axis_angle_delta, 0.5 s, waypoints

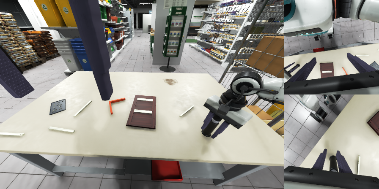R 420 -299 118, 0 0 -100, 87 50 0, 39. L 274 134 443, 0 0 -100, 0 100 0, 128. Base. Head 2 38. Camera 157 4 526, 79 3 -61, 4 -100 0

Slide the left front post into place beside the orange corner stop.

right position: 0.9 1.3 0.0; rotation: -0.47 -0.23 0.85 0.1
left position: -0.4 0.8 0.0; rotation: 0.02 0.00 1.00 2.0
base: 0.0 0.0 2.9
